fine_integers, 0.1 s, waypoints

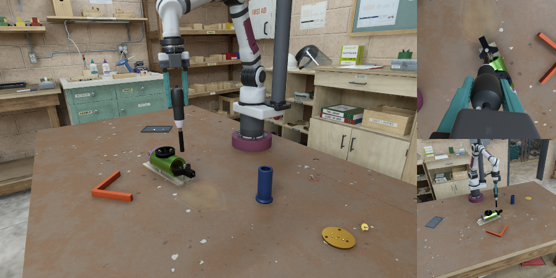R 380 105 257, -1 1 -100, 95 -31 -1, 37. Camera 679 774 408, -48 -80 -35, -85 52 -3
37965,10514,25748,-25307,-18401,51,3720

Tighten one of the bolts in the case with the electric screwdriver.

40401,5873,25648,-26482,-16885,-13,2728
